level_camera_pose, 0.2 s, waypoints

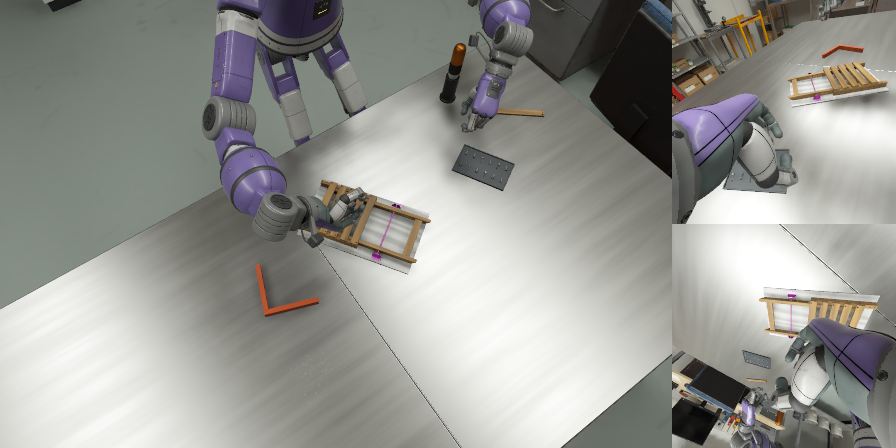R 37 855 490, 83 1 55, 0 100 0, 16, tips 18 25 106, 17 68 108, 6 44 74, -10 41 66. L 298 972 784, -33 94 4, 11 0 99, 16, tips 17 -25 106, 17 -69 108, 7 -44 74, -10 -40 66. Base. Camera 1100, -3 89 45, 100 3 0
R509714373583501555500600500016t500500500i500500500m500500500r500500500 L574743446467594504511500599016t500500500i500500500m500500500r500500500 B500500500

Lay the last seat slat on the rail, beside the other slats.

R509714372584501555499600499016i501500500 L574743446466594503511500599015t499500500m500500499 B496558500
